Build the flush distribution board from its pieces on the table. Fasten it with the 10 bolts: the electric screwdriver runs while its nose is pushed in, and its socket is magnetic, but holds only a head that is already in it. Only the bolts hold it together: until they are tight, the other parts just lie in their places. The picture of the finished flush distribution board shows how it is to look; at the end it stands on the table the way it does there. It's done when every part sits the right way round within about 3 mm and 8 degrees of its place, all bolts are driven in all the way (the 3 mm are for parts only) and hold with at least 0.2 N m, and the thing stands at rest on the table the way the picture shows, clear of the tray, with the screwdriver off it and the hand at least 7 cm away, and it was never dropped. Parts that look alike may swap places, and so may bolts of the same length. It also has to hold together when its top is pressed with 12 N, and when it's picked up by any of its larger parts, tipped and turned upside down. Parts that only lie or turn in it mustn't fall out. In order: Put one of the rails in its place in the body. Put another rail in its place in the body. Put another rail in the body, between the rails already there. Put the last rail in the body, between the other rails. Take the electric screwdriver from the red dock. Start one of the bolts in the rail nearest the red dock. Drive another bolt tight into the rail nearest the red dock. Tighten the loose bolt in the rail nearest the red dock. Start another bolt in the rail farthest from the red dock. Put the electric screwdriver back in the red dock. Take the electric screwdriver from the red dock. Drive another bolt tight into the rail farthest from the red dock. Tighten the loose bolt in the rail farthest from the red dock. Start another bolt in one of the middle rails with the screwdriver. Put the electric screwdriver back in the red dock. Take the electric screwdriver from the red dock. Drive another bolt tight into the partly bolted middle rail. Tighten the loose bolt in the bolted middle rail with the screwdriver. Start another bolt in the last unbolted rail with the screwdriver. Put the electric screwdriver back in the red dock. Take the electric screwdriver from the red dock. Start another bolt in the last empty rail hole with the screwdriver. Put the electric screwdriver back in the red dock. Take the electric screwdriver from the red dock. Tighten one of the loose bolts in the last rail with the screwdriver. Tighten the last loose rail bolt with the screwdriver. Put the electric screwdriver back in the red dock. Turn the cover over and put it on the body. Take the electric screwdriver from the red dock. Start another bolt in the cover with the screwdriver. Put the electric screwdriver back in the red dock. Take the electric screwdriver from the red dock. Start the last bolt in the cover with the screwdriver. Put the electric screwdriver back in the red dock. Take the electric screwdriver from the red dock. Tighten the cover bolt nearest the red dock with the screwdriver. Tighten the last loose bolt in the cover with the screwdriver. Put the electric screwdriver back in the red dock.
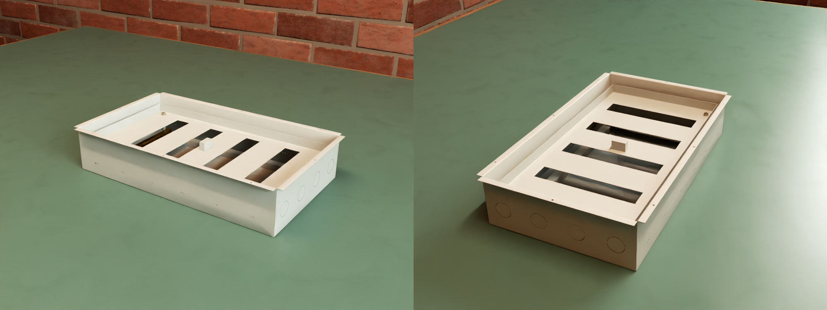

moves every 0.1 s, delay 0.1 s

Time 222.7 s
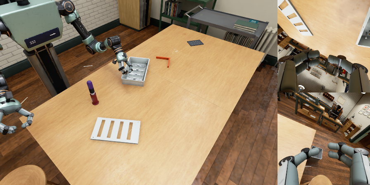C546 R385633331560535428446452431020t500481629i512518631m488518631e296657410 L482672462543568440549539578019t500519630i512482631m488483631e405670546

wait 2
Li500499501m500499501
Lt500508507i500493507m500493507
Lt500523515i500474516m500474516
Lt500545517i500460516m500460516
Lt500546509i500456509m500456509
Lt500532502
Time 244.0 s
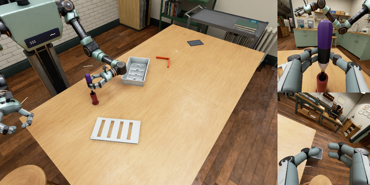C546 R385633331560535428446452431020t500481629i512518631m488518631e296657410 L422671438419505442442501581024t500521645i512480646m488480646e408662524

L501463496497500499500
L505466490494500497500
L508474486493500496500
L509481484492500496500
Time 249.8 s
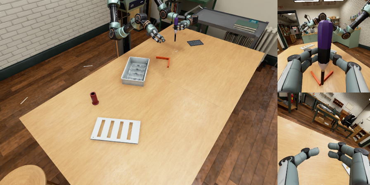C546 R539633496560535428446452431020t500481629i512518631m488518631e451657575 L581653593419502442443518580024t500521645i512480646m488480646e567654681

B501509500
hold
Lm500518493
hold
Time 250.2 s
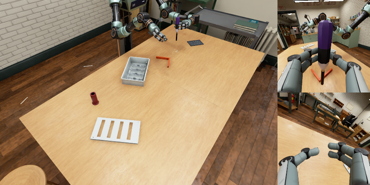C546 R543633498560535428446452431020t500481629i512518631m488518631e454657578 L584653596419502442443518580024t500521645i512480646m488480646e570654683

hold
hold
hold
hold
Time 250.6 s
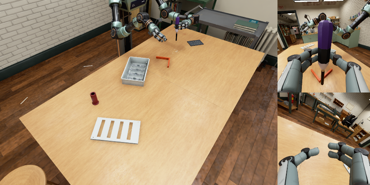C546 R542633498560535428446452431020t500481629i512518631m488518631e453657577 L583653596419502442443518580024t500521645i512480646m488480646e570654683

hold
hold
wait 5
R499500501 L499500502
R499506501e502508500 L499506502e501506499
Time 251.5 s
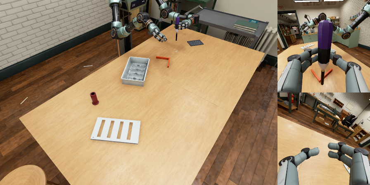C546 R542633498560535428446452431020t500481629i512518631m488518631e453657577 L583653596419502442443518580024t500521645i512480646m488480646e570654683

R499514502e503517500 L499514501e502514499
R500519502e503522500 L500519501e502520498
R500519501e503521500 L500518501t500477490e502519499
R499514501 L499513501e501514499
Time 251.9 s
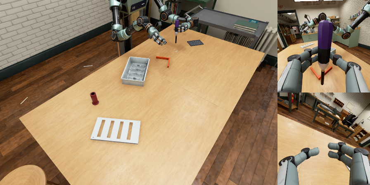C546 R542640498560535428446452431020t500481629i512518631m488518631e453663578 L583660596419502442443518580024t500521645i512480646m488480646e570660683

R499504502 L499504502
hold
hold
hold
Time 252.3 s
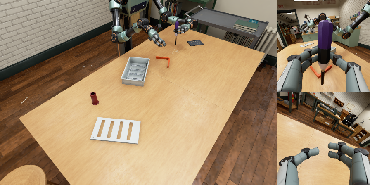C546 R542643498560535428446452431020t500481629i512518631m488518631e453667577 L583662596419502442443518580024t500521645i512480646m488480646e570664683

hold
hold
hold
hold
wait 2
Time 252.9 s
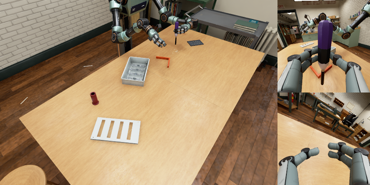C546 R542643498560535428446452431020t500481629i512518631m488518631e453667578 L583663596419502442443518580024t500521645i512480646m488480646e570664683

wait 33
L501499501500500499500
L504502503502499497500
L510505505504497495500
L518509508507496492500
L526513511510495488500
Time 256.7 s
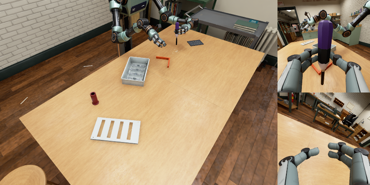C546 R542643498560535428446452431020t500481629i512518631m488518631e453667578 L586665597420508440442518580024t500521645i512480646m488480646e571664684

L532516515513493486500
L535517518515492485500
L538517520515491485500
L538516521515490486500
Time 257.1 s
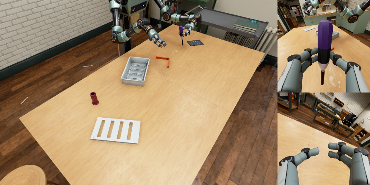C546 R542643498560535428446452431020t500481629i512518631m488518631e453667578 L600673602430534437438515577024t500521645i512480646m488480646e577662688

L538516522516490487500
L536514523516490488500
L536514525516489488500
L535514526516488489500
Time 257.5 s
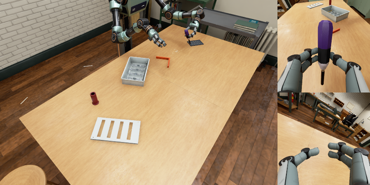C546 R542643498560535428446452431020t500481629i512518631m488518631e453667578 L617681611449562440429511570024t500521645i512480646m488480646e582660692

L531514525514489491500
L525513521512491493500
L517513515509493495500
R499499500 L510511509505495496500
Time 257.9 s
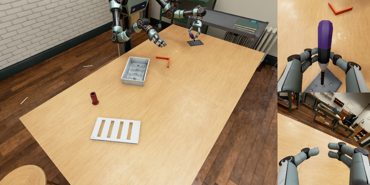C546 R542643498560535428446452431020t500481629i512518631m488518631e453667578 L632689622468579448420507560024t500521645i512480646m488480646e584658695

L504509505
L500504502
L499501501500500500500
L499498501
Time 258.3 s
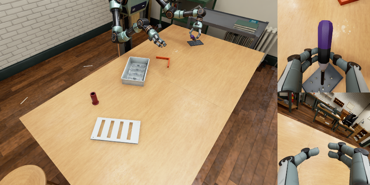C546 R542643498560535428446452431020t500481629i512518631m488518631e453667577 L635693624473583451418507556024t500521645i512480646m488480646e584659696

hold
hold
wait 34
L500499502
L501501504
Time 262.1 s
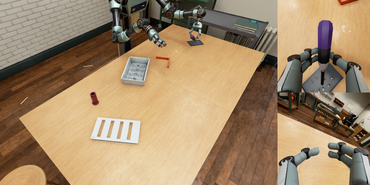C546 R542643498560535428446452431020t500481629i512518631m488518631e453667577 L635693624473583451418507556024t500521645i512480646m488480646e584659696

L503503507500499500500
L504505509
L505506509499499501500
L503504507
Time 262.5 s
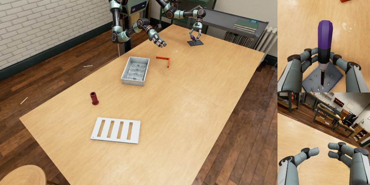C546 R542643498560535428446452431020t500481629i512518631m488518631e453667577 L636696626473583450417507556024t500521645i512480646m488480646e584660698

L501502504500500500500
hold
hold
hold
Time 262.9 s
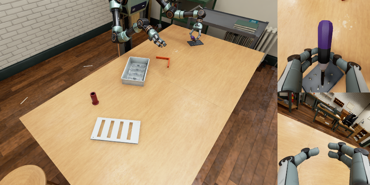C546 R542643498560535428446452431020t500481629i512518631m488518631e453667577 L637697628473582450417506555024t500521645i512480646m488480646e585659699

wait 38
L499498502
hold
L500498503
L500497504
L501498505
L502498506
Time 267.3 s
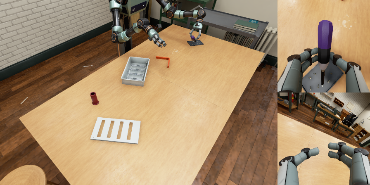C546 R542643498560535428446452431020t500481629i512518631m488518631e453667577 L638697629473582450417506555024t500521645i512480646m488480646e585660700

L503498508
L503498510
L502499512500503500500
L500498513500506500500
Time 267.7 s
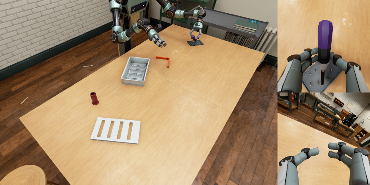C546 R542643498560535428446452431020t500481629i512518631m488518631e453667577 L639697632473582450417506556024t500521645i512480646m488480646e586660702

L497497513500510500500
L494498513500514500500
L493498512500515500500
L495498511500513500500
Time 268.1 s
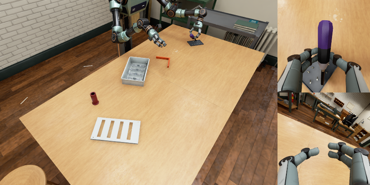C546 R542643498560535428446452431020t500481629i512518631m488518631e453667577 L638698638465582456428506569024t500521645i512480646m488480646e588658703

L501498508500508500500
L506498506
L510498505
L511498504
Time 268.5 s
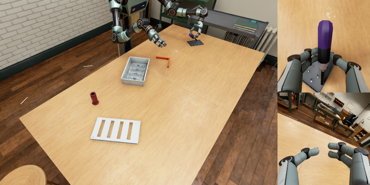C546 R542643498560535428446452431020t500481629i512518631m488518631e453667577 L639698641461582459435506576024t500521645i512480646m488480646e590654702

L510497503
L507497503
L505498503
L504498502
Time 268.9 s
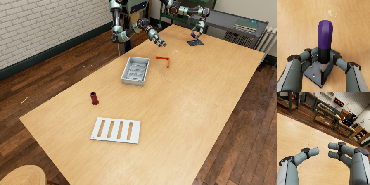C546 R542643498560535428446452431020t500481629i512518631m488518631e453667577 L644698642461582460435506576024t500521645i512480646m488480646e593649700

hold
L500498501500500499500
L499498502m500518493
hold
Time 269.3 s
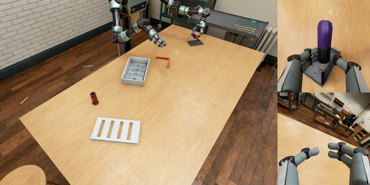C546 R542643498560535428446452431020t500481629i512518631m488518631e453667577 L644697642461583460435507576024t500521645i512480646m488480646e594647699

hold
hold
hold
hold
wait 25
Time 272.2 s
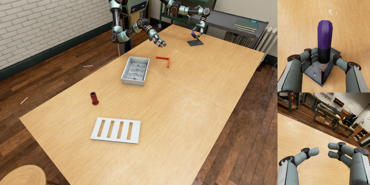C546 R542643498560535428446452431020t500481629i512518631m488518631e453667577 L644697642461583460435507576024t500521645i512480646m488480646e594648700

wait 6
L499499501
L498500500501500499500
L497501499502500497500
L496502499503500495500
L496503499502499493500
L495504499500497491500
